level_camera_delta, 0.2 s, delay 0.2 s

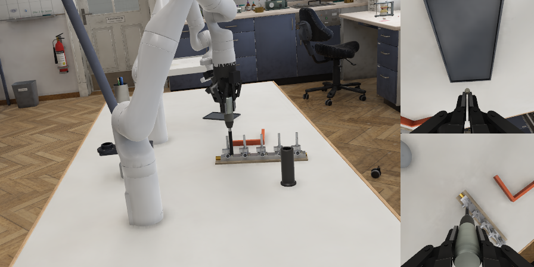R 51 419 1537, 0 100 0, 74 0 67, 32. L 85 554 2061, 34 91 -24, 58 0 81, 3. Camera 623, -3 31 95, 100 10 0

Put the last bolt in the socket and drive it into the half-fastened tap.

R500495501500500500490 L500500500500500500497
